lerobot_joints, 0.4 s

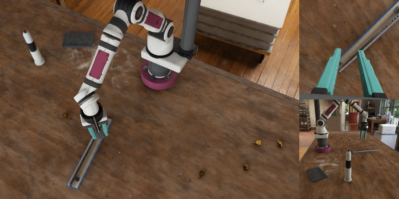R joints 2 35 93 -17 63 115, 430 -14 890, -2 0 -100, 72 -69 -2, 32. Camera 763 382 1848, -48 -27 -84, -49 87 -1
{"j1.pos": 1.9, "j2.pos": 34.6, "j3.pos": 92.9, "j4.pos": -17.0, "j5.pos": 62.8, "j6.pos": 115.2, "grip.pos": 40}

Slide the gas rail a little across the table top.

{"j1.pos": 7.0, "j2.pos": 45.2, "j3.pos": 86.8, "j4.pos": -14.6, "j5.pos": 56.1, "j6.pos": 144.5, "grip.pos": 40}
